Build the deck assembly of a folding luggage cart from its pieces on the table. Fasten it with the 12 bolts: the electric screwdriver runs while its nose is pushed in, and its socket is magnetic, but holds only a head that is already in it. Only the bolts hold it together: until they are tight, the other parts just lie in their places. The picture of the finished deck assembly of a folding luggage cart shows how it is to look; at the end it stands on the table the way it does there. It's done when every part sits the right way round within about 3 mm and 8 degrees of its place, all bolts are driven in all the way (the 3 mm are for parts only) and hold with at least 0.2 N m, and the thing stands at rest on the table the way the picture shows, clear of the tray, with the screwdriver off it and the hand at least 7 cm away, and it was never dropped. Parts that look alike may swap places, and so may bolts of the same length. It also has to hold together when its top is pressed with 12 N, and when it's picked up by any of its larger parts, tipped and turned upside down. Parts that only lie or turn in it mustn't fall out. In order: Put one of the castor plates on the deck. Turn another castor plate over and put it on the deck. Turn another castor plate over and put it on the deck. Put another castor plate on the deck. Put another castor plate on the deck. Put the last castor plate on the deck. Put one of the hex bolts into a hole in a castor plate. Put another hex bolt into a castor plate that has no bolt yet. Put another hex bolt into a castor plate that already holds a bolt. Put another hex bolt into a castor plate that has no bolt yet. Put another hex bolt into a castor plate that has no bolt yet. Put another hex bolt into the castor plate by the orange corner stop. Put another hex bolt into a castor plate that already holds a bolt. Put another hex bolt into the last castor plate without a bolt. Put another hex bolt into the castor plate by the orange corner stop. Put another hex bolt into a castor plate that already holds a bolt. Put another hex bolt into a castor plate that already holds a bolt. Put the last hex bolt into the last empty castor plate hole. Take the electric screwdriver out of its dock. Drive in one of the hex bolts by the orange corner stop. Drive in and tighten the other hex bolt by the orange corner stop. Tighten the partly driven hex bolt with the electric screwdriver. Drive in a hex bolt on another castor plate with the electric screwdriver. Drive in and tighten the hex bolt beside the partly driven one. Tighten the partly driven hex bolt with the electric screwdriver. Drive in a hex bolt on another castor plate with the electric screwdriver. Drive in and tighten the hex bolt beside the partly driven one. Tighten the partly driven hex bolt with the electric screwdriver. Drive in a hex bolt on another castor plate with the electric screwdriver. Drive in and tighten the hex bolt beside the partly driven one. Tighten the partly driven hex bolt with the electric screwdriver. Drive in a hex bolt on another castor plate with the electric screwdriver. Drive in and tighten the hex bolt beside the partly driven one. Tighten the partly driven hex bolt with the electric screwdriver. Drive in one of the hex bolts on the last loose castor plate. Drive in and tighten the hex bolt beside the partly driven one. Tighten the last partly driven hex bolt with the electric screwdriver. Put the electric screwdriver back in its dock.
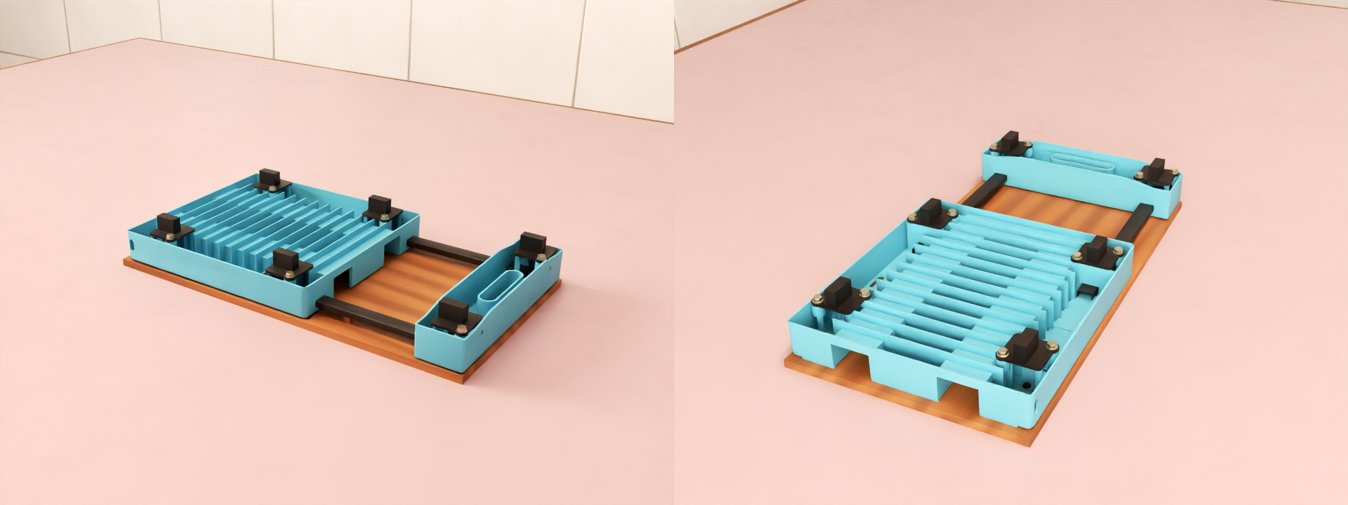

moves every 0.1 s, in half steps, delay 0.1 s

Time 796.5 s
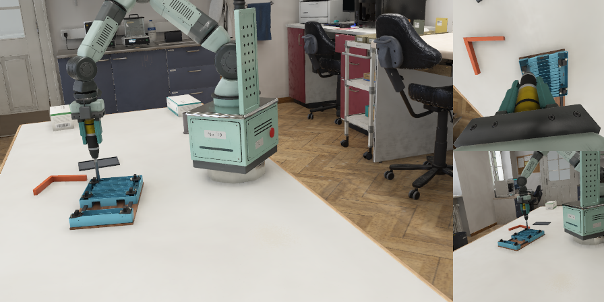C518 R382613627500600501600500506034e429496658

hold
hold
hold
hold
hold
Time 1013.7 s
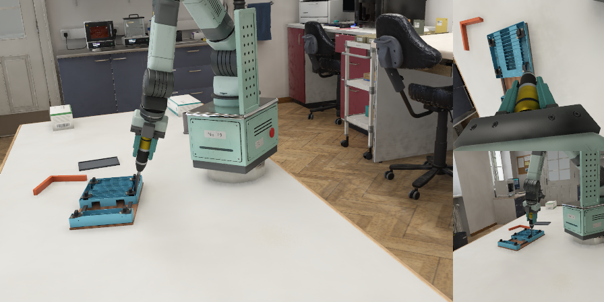C518 R427615591468592523595530510034e463488608

R494502483512502496500
R494504483514502497500
R494504483514502497500
R494502483514502497500
R492500482512502496500
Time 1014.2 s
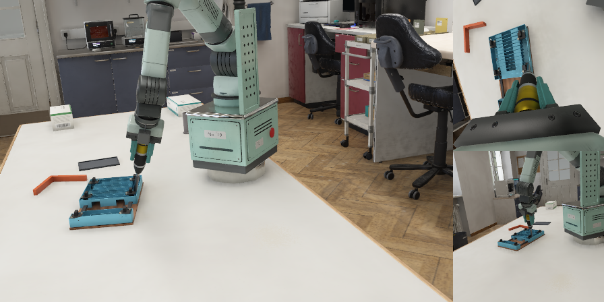C518 R426616587472589536596526512034e459493604

R493496484510502496500
R494490489509502495500
R494482493504502495500
R491478496498502495500
R487476501491502494500
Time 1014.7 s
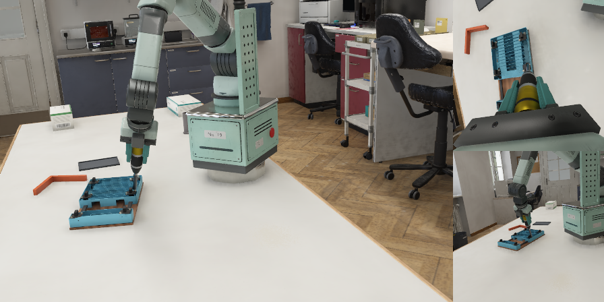C518 R424615584477587544597520511034e456497602

R482476508483502493500
R480478513478502491500
R477484519475500488500
R477488519474500485500
R477490519472500484500
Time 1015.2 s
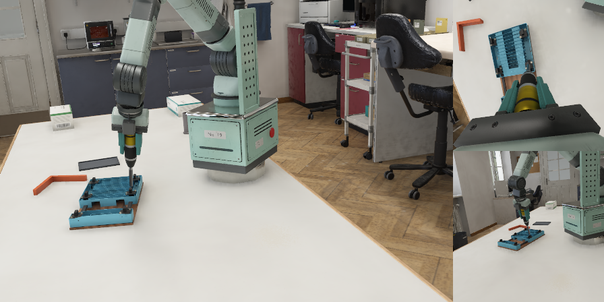C518 R419609586484594529599514508034e452490614

R478490517471500486500
R475492518473500487500
R477496514475498488500
R481500510480498490500
R490502504488500493500
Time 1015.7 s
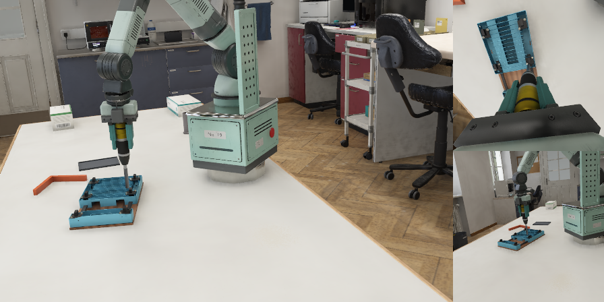C518 R413608591497600505600503506034e445487631

R496500499
hold
hold
hold
hold
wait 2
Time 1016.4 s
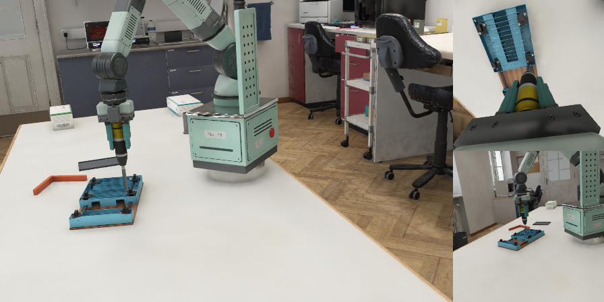C518 R412608591500600499600500506034e443487634

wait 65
R499500502
R498504506
R496508511
R497510512
R498508510
R500506506
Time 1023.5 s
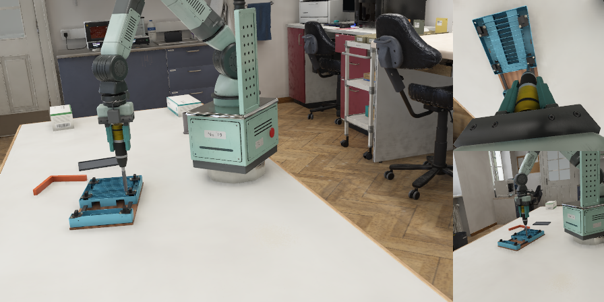C518 R412610593500600499600500506034e442488635

R499504504
R500504500
R500502500
R500502500
R500502500
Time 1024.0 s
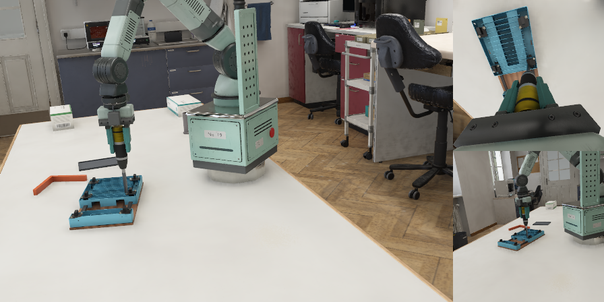C518 R411612594500600499600500506034e441489635

R500502500
R500504500
R500506500
R500508500
R500510500
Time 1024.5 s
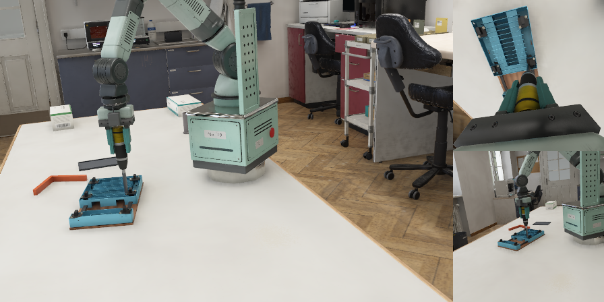C518 R411612594500600499600500506034e441489634

R500508500
hold
hold
hold
hold
